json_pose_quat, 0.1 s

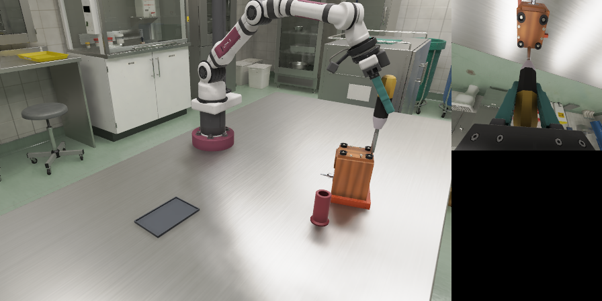R 618 -60 284, 51 14 -85, -27 96 0, 33. Camera 745 -935 530, -53 73 -43, 81 59 0
{"arm": {"position": [0.618, -0.060, 0.284], "rotation": [0.271, -0.132, 0.953, 0.037], "gripper": 0.033}}

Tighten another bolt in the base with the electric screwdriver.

{"arm": {"position": [0.618, -0.060, 0.281], "rotation": [0.269, -0.133, 0.953, 0.035], "gripper": 0.001}}
